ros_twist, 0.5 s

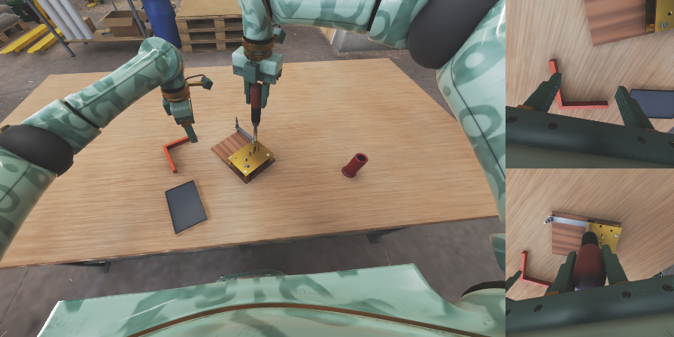R 592 -54 212, 0 1 -100, -50 -87 -1, 35. L 594 156 116, 0 0 -100, -98 -20 1, 80. Base. Camera 172 -6 513, 54 -5 -84, -9 -100 0

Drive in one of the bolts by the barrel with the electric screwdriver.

right_twist: {linear: {x: 0.000, y: 0.000, z: 0.000}, angular: {x: 0.00, y: 0.00, z: 0.00}}
right_gripper: {position: 0.025}
left_twist: {linear: {x: 0.000, y: 0.000, z: 0.000}, angular: {x: 0.00, y: 0.00, z: 0.00}}
left_gripper: {position: 0.080}
cmd_vel: {linear: {x: 0.000, y: 0.000}, angular: {z: 0.000}}
